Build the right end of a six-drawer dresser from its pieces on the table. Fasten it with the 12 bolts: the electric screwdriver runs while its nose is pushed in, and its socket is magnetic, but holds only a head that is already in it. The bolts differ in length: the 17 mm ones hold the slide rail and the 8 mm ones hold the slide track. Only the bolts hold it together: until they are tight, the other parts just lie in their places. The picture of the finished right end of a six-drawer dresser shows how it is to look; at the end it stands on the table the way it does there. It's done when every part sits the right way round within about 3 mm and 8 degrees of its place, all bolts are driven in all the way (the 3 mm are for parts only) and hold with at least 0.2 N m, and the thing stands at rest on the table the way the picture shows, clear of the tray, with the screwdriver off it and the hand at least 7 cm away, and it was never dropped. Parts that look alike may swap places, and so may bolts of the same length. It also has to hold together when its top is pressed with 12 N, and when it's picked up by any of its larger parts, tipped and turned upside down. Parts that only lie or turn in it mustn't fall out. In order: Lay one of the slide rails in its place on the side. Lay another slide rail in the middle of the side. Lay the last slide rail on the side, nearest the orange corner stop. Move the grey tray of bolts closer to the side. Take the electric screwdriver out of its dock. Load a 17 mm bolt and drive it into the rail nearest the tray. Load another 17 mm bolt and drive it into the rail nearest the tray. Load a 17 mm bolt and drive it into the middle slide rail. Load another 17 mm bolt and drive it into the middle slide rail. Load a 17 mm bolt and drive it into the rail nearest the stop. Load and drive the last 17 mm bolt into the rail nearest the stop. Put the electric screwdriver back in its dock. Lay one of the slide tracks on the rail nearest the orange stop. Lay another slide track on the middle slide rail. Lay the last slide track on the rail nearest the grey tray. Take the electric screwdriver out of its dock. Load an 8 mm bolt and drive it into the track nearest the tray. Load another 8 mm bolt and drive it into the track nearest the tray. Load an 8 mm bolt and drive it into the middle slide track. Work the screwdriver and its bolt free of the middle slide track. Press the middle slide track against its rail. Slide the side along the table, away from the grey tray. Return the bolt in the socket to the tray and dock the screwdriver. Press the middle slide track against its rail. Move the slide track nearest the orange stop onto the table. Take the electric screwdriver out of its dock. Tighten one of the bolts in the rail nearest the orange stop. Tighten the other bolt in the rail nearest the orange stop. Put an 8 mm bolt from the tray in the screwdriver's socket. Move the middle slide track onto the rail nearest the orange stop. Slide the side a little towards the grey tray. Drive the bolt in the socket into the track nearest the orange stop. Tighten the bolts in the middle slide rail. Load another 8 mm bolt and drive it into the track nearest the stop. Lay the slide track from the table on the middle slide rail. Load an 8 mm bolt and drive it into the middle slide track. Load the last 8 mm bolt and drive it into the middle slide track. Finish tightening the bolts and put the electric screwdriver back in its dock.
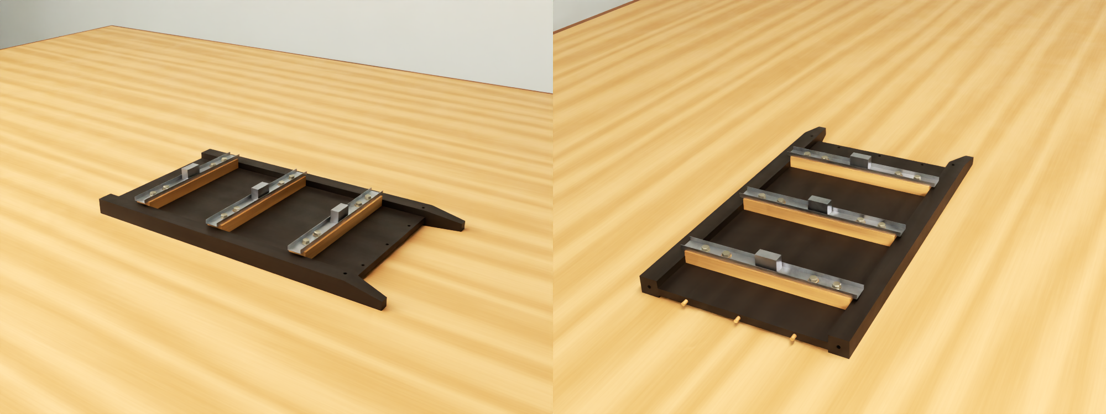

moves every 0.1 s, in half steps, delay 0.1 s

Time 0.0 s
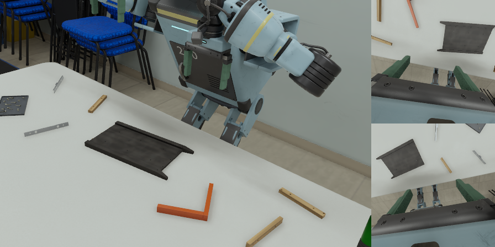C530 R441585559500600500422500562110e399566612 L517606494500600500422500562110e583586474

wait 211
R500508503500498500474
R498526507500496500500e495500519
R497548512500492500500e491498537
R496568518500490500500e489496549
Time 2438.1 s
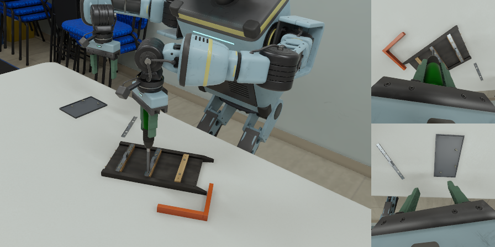C530 R433643576500600501408500540070e413592649 L481637472500600500448500585031e558585474

hold
hold
hold
hold
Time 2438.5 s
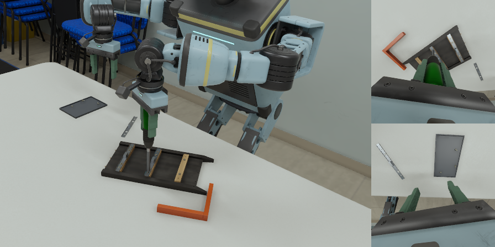C530 R433643576500600501408500540070e413592649 L481637472500600500448500585031e558585474

hold
hold
hold
hold
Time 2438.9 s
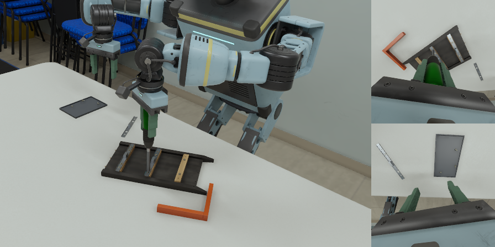C530 R433643576500600501408500540070e413592649 L481637472500600500448500585031e558585474

hold
hold
hold
hold
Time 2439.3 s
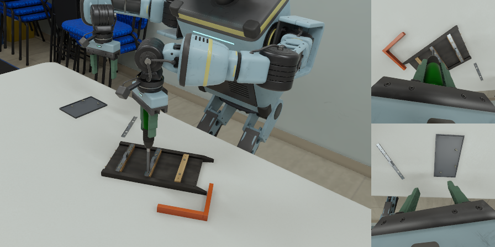C530 R433643576500600501408500540070e413592649 L481637472500600500448500585031e558585474

hold
hold
hold
L500500500
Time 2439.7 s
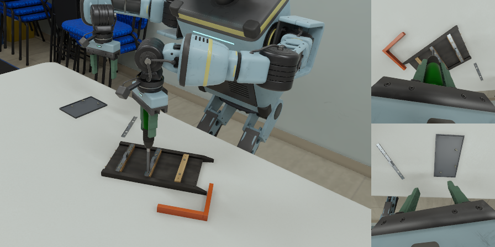C530 R433643576500600501408500540070e413592649 L481637472500600500448500585031e558585474

hold
L500502503
hold
hold
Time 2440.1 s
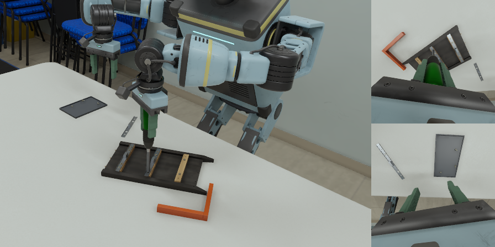C530 R433643576500600501408500540070e413592649 L481637472500600500448500585031e558585474

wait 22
L500500500
L500502500
L500502500
L500502500
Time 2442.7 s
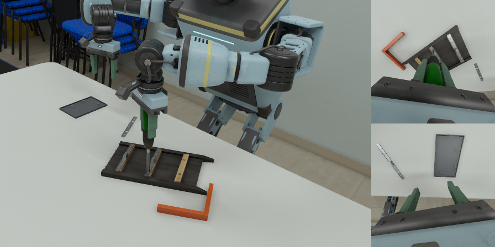C530 R433643576500600501408500540070e413592649 L481637472500600500448500585031e558586474

hold
hold
hold
hold
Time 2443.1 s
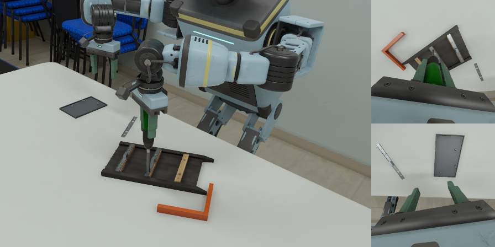C530 R433643576500600501408500540070e413592649 L481637472500600500448500585031e558586474

hold
hold
hold
hold
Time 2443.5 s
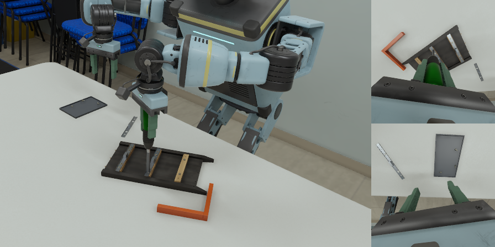C530 R433643576500600501408500540070e413592649 L481637472500600500448500585031e558586474

hold
hold
hold
hold
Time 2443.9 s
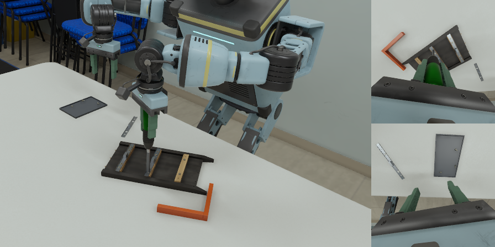C530 R433643576500600501408500540070e413592649 L481637472500600500448500585031e558586474

hold
hold
hold
hold
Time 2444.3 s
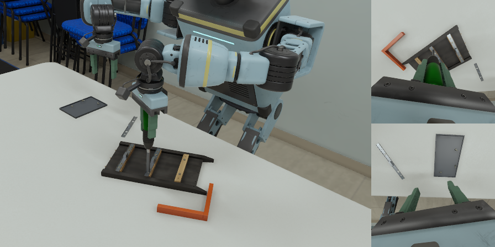C530 R433643576500600501408500540070e413592649 L481637472500600500448500585031e558586474

hold
hold
hold
hold
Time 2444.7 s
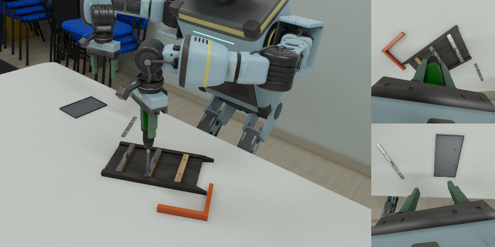C530 R433643576500600501408500540070e413592649 L481637472500600500448500585031e558586474

hold
hold
hold
hold
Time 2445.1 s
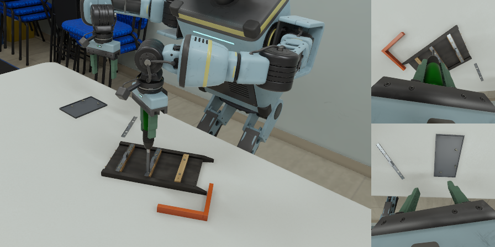C530 R433643576500600501408500540070e413592649 L481637472500600500448500585031e558586474

hold
hold
hold
hold
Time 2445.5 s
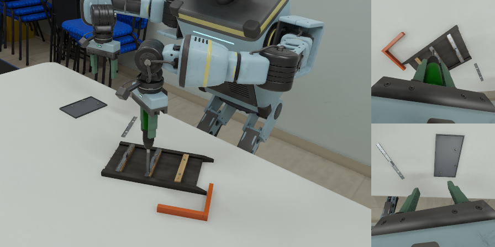C530 R433643576500600501408500540070e413592649 L481637472500600500448500585031e558586474

hold
hold
hold
hold
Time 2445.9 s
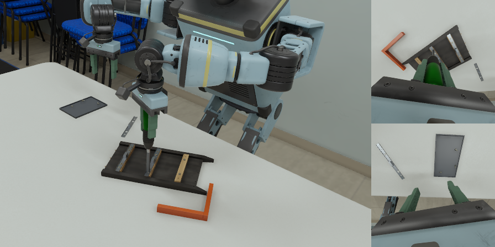C530 R433643576500600501408500540070e413592649 L481637472500600500448500585031e558586474

hold
hold
hold
hold
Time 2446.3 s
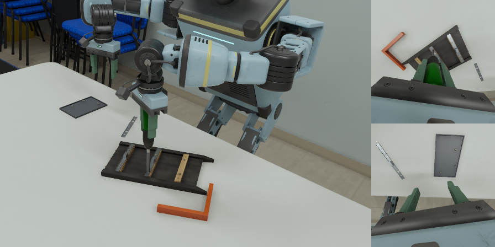C530 R433643576500600501408500540070e413592649 L481637472500600500448500585031e558586474

hold
hold
hold
hold
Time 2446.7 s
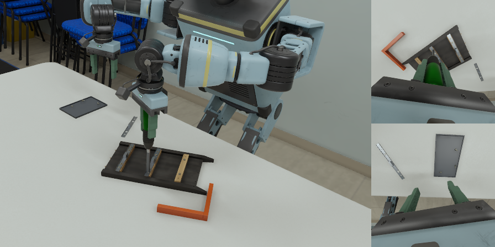C530 R433643576500600501408500540070e413592649 L481637472500600500448500585031e558586474

hold
hold
hold
hold
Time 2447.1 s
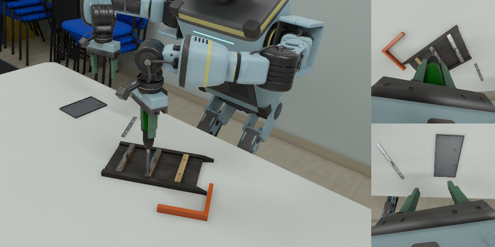C530 R433643576500600501408500540070e413592649 L481637472500600500448500585031e558586474

hold
hold
hold
hold
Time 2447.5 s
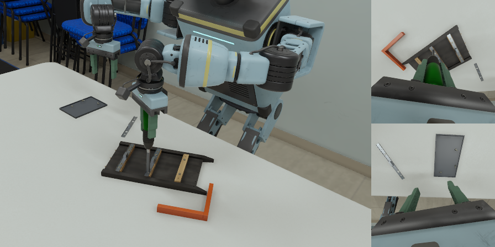C530 R433643576500600501408500540070e413592649 L481637472500600500448500585031e558586474

hold
L503504500
hold
L503504500
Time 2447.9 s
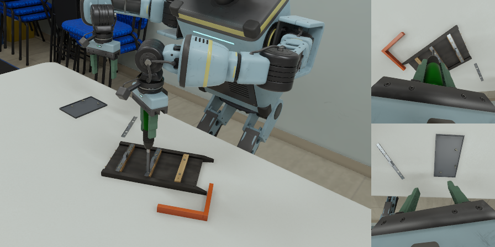C530 R433643576500600501408500540070e413592649 L482638472500600500448500585031e558586473

hold
hold
hold
hold
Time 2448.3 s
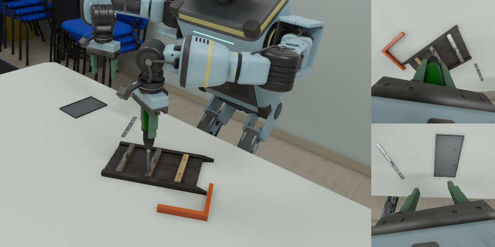C530 R433643576500600501408500540070e413592649 L482638472500600500448500585031e559586473

hold
hold
hold
hold
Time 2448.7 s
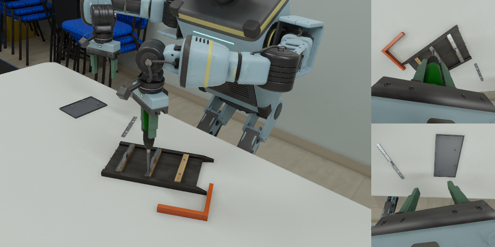C530 R433643576500600501408500540070e413592649 L482638472500600500448500585031e559586473

hold
hold
hold
hold
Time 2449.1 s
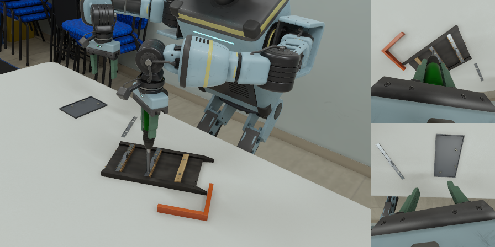C530 R433643576500600501408500540070e413592649 L482638472500600500448500585031e559586473

hold
hold
hold
hold
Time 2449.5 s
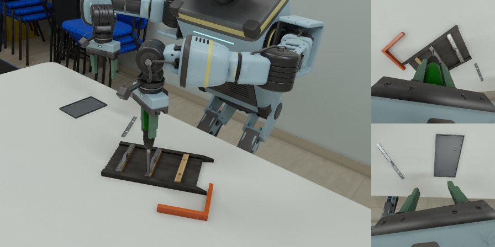C530 R433643576500600501408500540070e413592649 L482638472500600500448500585031e559586473

hold
hold
hold
hold
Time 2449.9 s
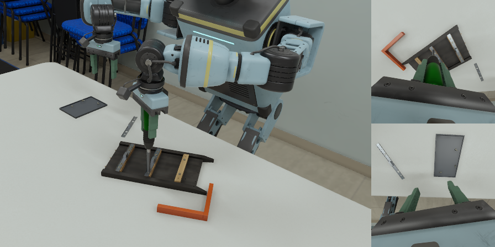C530 R433643576500600501408500540070e413592649 L482638472500600500448500585031e559586473

hold
hold
hold
hold
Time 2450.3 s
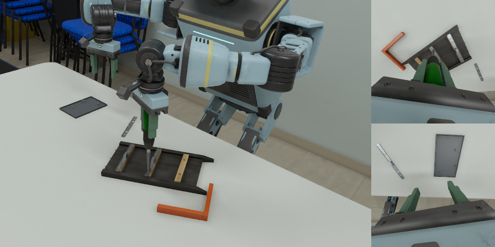C530 R433643576500600501408500540070e413592649 L482638472500600500448500585031e559586473

hold
L503502500
Le503494500
L503502500
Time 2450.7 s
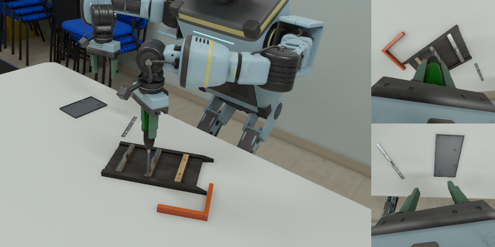C530 R433643576500600501408500540070e413592649 L482638472500600500448500585031e559586473

hold
hold
hold
hold
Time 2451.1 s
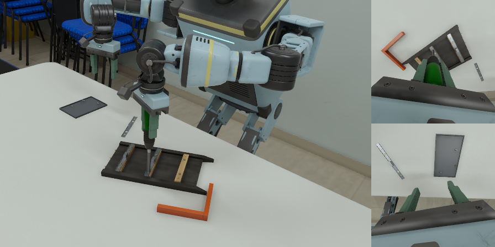C530 R433643576500600501408500540070e413592649 L482638472500600500448500585031e559585473

hold
hold
hold
hold
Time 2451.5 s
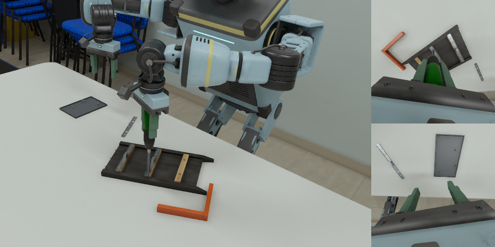C530 R433643576500600501408500540070e413592649 L482638472500600500448500585031e559585473

hold
hold
hold
hold
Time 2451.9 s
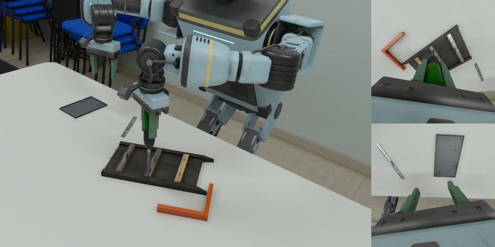C530 R433643576500600501408500540070e413592649 L482638472500600500448500585031e559585473

hold
hold
hold
hold
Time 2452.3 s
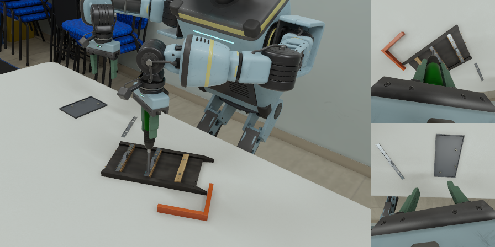C530 R433643576500600501408500540070e413592649 L482638472500600500448500585031e559585473

hold
hold
hold
hold
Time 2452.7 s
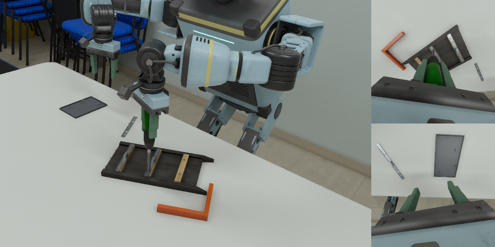C530 R433643576500600501408500540070e413592649 L482638472500600500448500585031e559585473

hold
hold
hold
hold
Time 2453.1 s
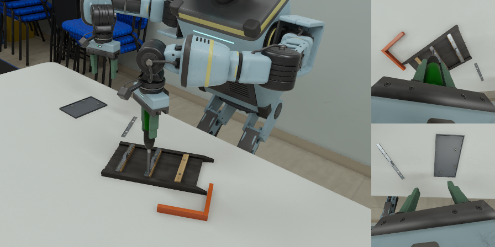C530 R433643576500600501408500540070e413592649 L482638472500600500448500585031e559585473

hold
hold
hold
hold
